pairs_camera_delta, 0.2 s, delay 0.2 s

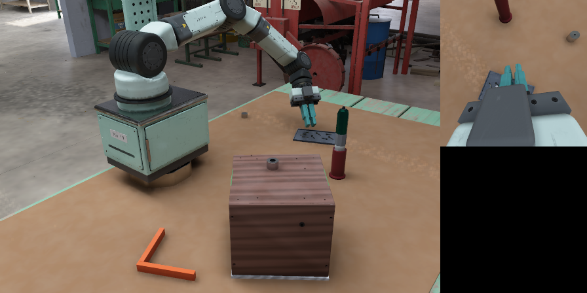R 304 -81 1374, 13 94 -32, -99 10 -10, 10. Camera 634, -4 -89 -45

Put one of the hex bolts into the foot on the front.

position x=+17 y=+2 z=+54 rotation rx=-8.7 ry=-4.6 rz=-4.1
